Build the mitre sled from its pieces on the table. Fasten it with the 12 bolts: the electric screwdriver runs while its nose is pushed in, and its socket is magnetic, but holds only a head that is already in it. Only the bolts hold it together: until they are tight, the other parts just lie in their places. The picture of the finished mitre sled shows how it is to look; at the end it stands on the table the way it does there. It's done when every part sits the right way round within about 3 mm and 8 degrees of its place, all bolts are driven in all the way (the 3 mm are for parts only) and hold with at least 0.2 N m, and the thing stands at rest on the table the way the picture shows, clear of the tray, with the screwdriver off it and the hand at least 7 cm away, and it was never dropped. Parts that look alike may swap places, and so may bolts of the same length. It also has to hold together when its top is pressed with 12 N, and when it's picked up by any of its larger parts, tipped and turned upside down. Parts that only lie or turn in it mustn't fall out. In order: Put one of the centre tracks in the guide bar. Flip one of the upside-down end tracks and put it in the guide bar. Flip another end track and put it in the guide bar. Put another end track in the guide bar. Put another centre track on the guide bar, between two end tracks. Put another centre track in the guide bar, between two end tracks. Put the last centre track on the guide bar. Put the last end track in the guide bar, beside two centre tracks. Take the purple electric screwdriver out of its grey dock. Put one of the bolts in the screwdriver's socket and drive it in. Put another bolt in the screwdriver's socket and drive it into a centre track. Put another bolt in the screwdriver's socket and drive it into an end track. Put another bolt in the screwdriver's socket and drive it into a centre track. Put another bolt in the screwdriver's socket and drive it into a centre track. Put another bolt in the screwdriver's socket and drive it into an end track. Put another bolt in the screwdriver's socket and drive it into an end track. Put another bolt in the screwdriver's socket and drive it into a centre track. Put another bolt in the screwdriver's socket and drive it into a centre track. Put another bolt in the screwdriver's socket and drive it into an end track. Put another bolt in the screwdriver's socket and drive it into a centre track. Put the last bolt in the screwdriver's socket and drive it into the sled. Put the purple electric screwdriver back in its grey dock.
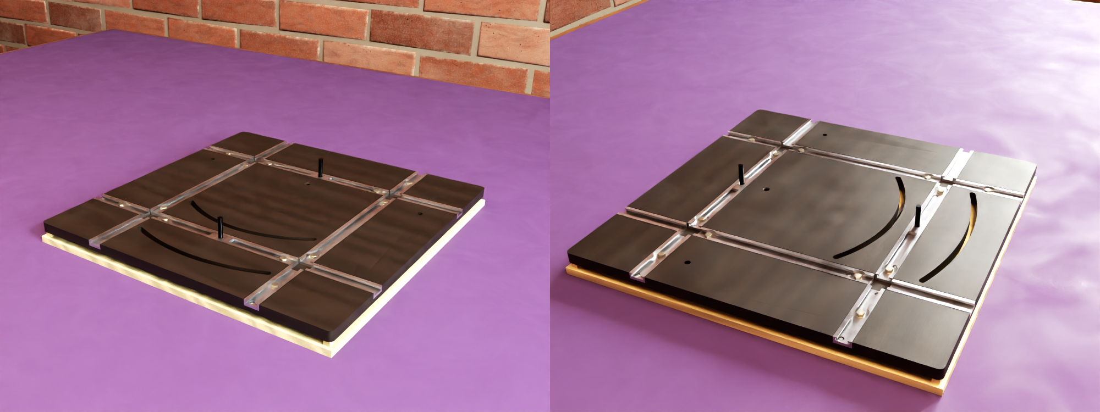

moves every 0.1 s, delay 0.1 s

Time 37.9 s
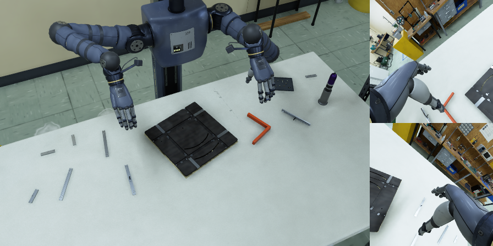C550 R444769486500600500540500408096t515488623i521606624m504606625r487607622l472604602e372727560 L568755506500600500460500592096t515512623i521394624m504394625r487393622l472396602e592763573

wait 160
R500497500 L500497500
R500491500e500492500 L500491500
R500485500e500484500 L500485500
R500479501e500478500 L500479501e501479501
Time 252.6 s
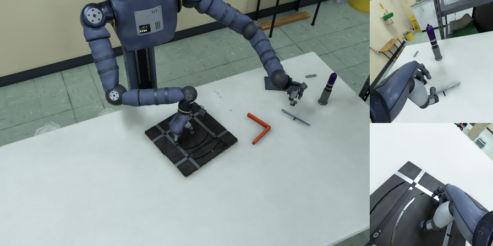C550 R498831505525597502427520435052t515501624i515593625m506544574r491541566l479539560e425782526 L630814546525595481437501422013t517473607i517433608m507457574r491460566l479461560e577761611

hold
hold
hold
hold
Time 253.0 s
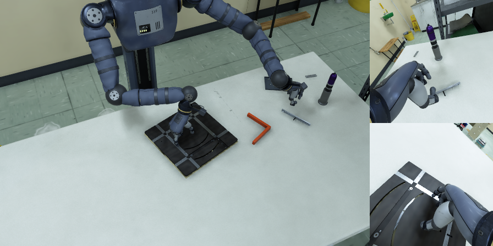C550 R498831505525597502427520435052t515501624i515593625m506544574r491541566l479539560e425782526 L630814546525595481437501422013t517473607i517433608m507457574r491460566l479461560e577761611

hold
hold
hold
hold
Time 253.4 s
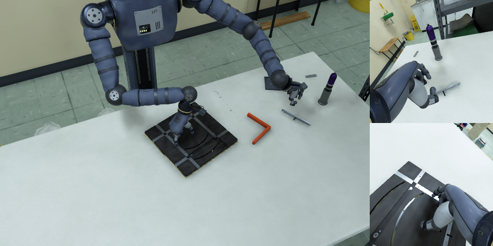C550 R498832505525597502427520435052t515501624i515593625m506544574r491541566l479540560e425782526 L630814546525595481437501422013t517473607i517433608m507457574r491460566l479461560e577761611

hold
hold
hold
hold
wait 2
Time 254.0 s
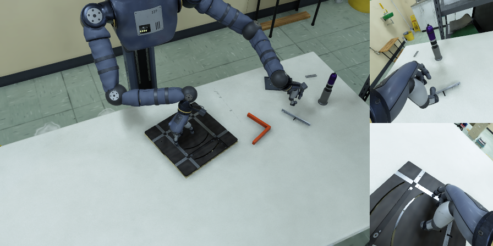C550 R498831505525597502427520435052t515501624i515593625m506544574r491541566l479540560e425782526 L630814546525595481437501422013t517473607i517433608m507457574r491460566l479461560e577761611

hold
hold
hold
hold
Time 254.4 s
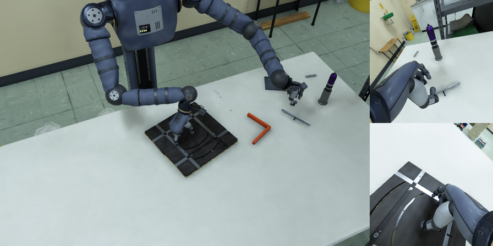C550 R498831505525597502427520435052t515501624i515593625m506544574r491541566l479540560e425782526 L630814546525595481437501422013t517473607i517433608m507457574r491460566l479461560e577761611

hold
hold
hold
hold
hold
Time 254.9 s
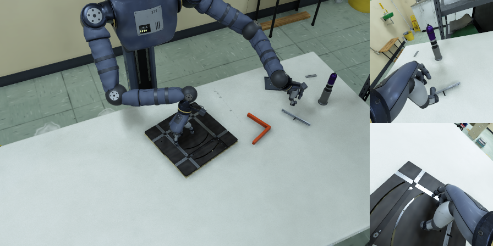C550 R498832505525597502427520435052t515501624i515593625m506544574r491541566l479540560e425782526 L630814546525595481437501422013t517473607i517433608m507457574r491460566l479461560e577761611

hold
hold
hold
hold
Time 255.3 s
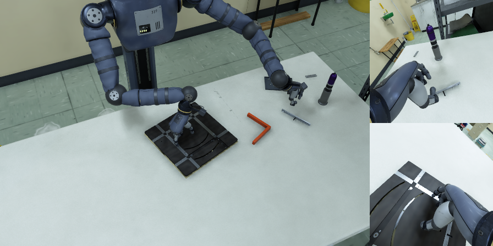C550 R498832505525597502427520435052t515501624i515593625m506544574r491541566l479540560e425782526 L630814546525595481437501422013t517473607i517433608m507457574r491460566l479461560e577761611

hold
hold
hold
hold
hold
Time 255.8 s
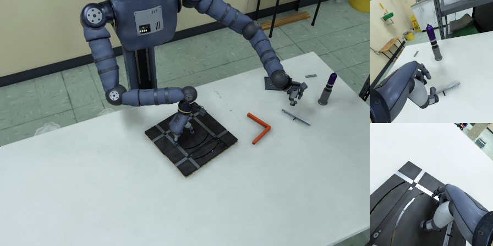C550 R498832505525597502427521435052t515501624i515593625m506544574r491541566l479540560e425782526 L630814546525595481437501422013t517473607i517433608m507457574r491460566l479461560e577761611

hold
L500501500
R500498500 L500506500
R499494500t500502500i500498501 L499513501
R497486498499499499500t501506496 L498524501
R493479495499498498500t501511488i500499500 L498532501
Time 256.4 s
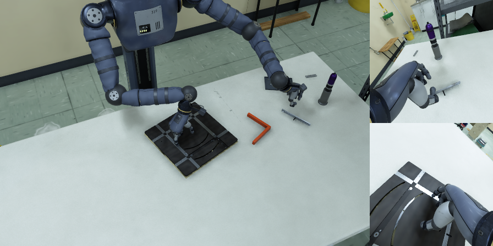C550 R498830505525597502427521435051t515502624i515592626m506544574r491541566l479540560e424782525 L630818546525595481437501422013t517473607i517433608m507457574r491460566l479461560e576763611

R483475488498495496500t501512483i500501500e475492485 L498532501
R473475481496492494500t501509486 L499528501
R465483477495490493500t501511492i500502500 L499519500
R460492475494489494500t501510498 L499511501
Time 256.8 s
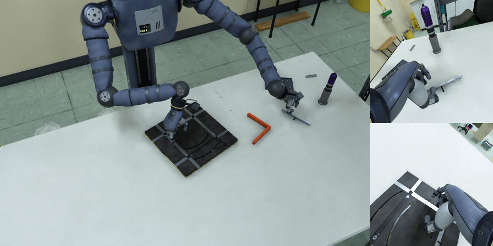C550 R490819499532595500435522427037t517516608i515593626m506544574r491541566l479540560e409779519 L630832547525595481437501422013t517473607i517433608m506457574r491460566l479461560e573767608

R457497475493488497500t500505499e440488492
R456499476493487499500t500502500 L500501500
R456498477493488503500t500499500
R457496477494490507500e459480496 L500500500
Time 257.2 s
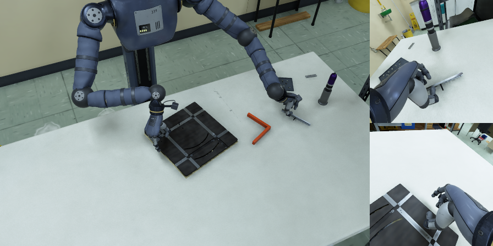C550 R471818488536593498450517415030t517523607i515593626m506544574r491541566l479540560e384773516 L630833547525595481437501422013t517473607i517433608m506457574r491460566l479461560e572768608

R459492475496492510500
R462489471497494512500
R466487470498496512500t499499499i500493501l500500499
R470486471499497512500t500506497i501480500m500500497r499500497l500500497
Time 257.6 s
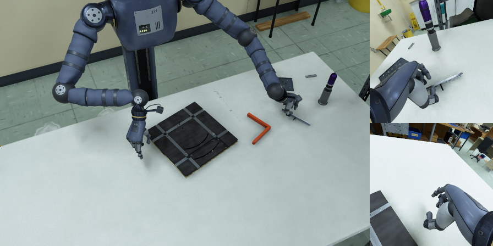C550 R454814476521598495459504409031t517523607i515593626m506544574r491541566l479540560e373764514 L630833547525595481437501422013t517473607i517433608m506457574r491460566l479461560e572768608

R477490478500498509500t501514495i502467497e492484494
R485494486500498506500t502517494i503467494m500500497r500500497l500500497
R492497493t501513496m500500497r500500497l500500498
R498499499500500501500t501508498i501490496m500500497l501500498
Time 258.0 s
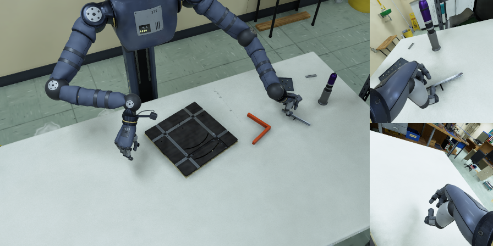C550 R444811467510599495462499408000t518537601i518558622m506544571r490541563l479540557e370759512 L630833547525595481437501422013t517473607i517433608m506457574r491460566l479461560e572768608

R500500500i500499497m500500497r500500497l501501498
Rt501503500i500501495m500500497r500500497l500501498
R500500500t500503499i500502492m500500497l500500498
Rt501504499i502498486m500500497r500501497l500500498
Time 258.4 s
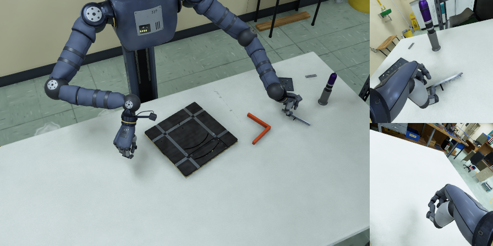C550 R444811467510599495462499408000t519543601i518553617m506544567r490541560l479541554e370759512 L630833547525595481437501422013t517473607i517433608m506457574r491460566l479461560e572768608

Rt498490506i499508495m500500503r500500507l501498504
Rt498483507i498513497l500498504
Ri498511499m500500506l500499503
Rt499490503m500500502r500500502l500500502
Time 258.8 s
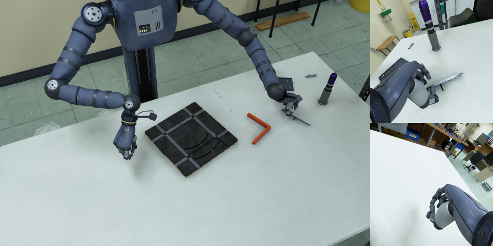C550 R444811467510599495462499408005t517534605i518562609m506544569r490540565l479538557e370759512 L630833547525595481437501422013t517473607i517433608m506457574r491460566l479461560e572768608

Rt500496500m500500505
hold
Rl500500501
Rl500500501
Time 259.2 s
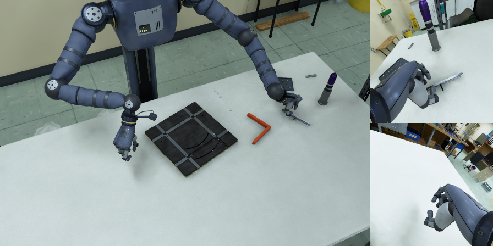C550 R444811467510599495462499408013t517527606i517567608m506543574r490540566l479539558e370759512 L630833547525595481437501422013t517473607i517433608m506457574r491460566l479461560e572768608

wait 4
L501501502
L502504504
L503507505
L503510505
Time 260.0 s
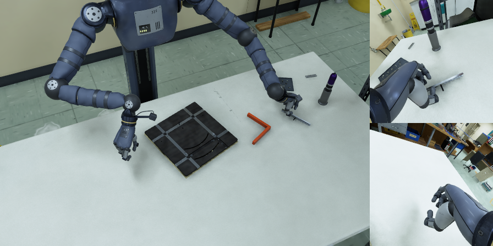C550 R444811467510599495462499408013t517527606i517567608m506543574r490540566l479539559e370759512 L630835548525595481437501422013t517473607i517433608m506457574r491460566l479461560e572768609

L502510504500501500500
L501509502
L501506501500500500500
L501503502
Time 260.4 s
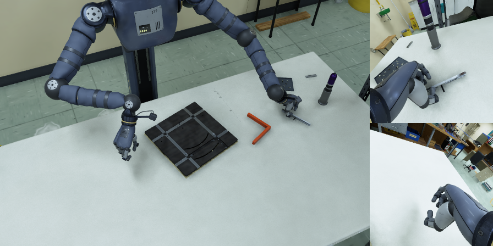C550 R444811467510599495462499408013t517527606i517567608m506543574r490540566l479539559e370759512 L631839549524595481437501423013t517473607i517433608m506457574r491460566l479461560e571770608

L502501502
L503500503
L503500504
L503500504
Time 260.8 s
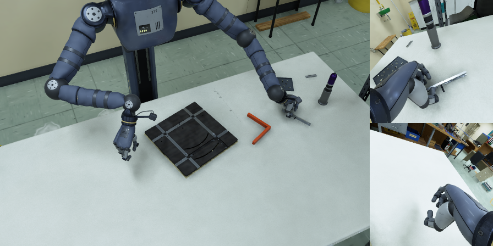C550 R444811467510599495462499408013t517527606i517567608m506543574r490540566l479539559e370759512 L632839550525595481437501423013t517473607i517433608m506457574r491460566l479461560e572769609

L503500503
L502499502
L501497501
L500495500
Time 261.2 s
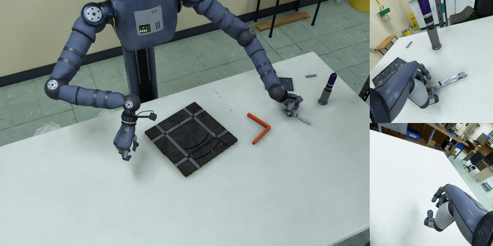C550 R444811467510599495462499408013t517527606i517567608m506543574r490540566l479539559e370759512 L633839551525595481437501423013t517473607i517433608m506457574r491460566l479461560e572769610

L498493498
L497492496
L497493496
L497495497e502495499
